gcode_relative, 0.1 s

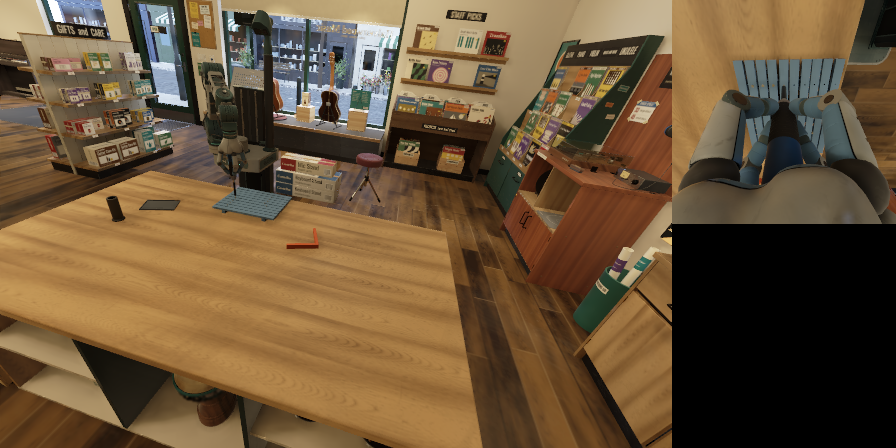R 442 213 177, -1 -1 -100, -72 70 0, 25, tips 0 -23 156, 23 0 155, 0 22 156, -21 0 156. Base. Camera 1580 959 695, -84 -16 -51, -24 96 10

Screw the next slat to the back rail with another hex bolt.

G91 G1 X0.0 Y0.1 Z-1.4 A0.0 B0.0 C0.0 S10.5
